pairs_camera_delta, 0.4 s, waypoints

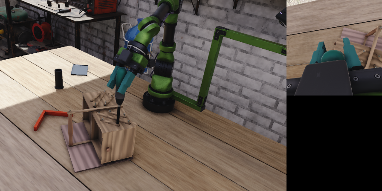R -85 -27 834, -47 88 -6, -78 -38 50, 37. Camera 708, 12 -87 -49

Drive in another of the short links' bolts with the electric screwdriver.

position x=-1 y=+4 z=+2 rotation rx=+0.0 ry=+0.2 rz=-0.2 grip=-10
